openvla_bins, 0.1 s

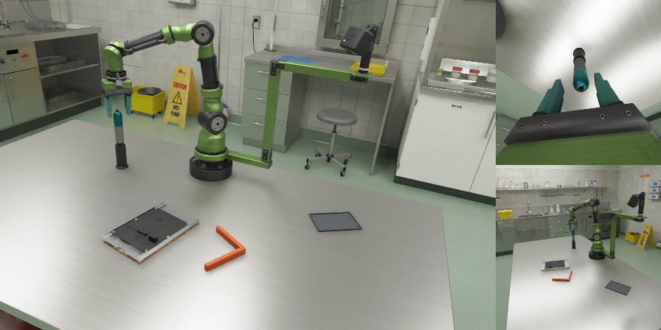R -475 -195 1392, -10 87 48, -83 20 -53, 58. Camera 703, 7 -89 -44

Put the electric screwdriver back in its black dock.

130 123 125 128 128 128 158
